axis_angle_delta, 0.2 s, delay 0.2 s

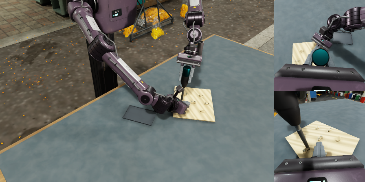R 650 -12 22, 10 88 -47, 99 -11 1, 0. L 615 -16 158, 26 -51 -82, -89 -45 0, 35. Base. Camera 1070 -746 772, -57 52 -64, 68 73 -1

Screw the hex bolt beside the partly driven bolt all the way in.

right position: -0.2 -0.1 -0.7; rotation: -0.86 0.50 -0.07 1.0
left position: 0.1 0.0 -0.2; rotation: -0.45 0.85 -0.28 0.1; gripper: 0.0
base: 0.0 0.0 0.0
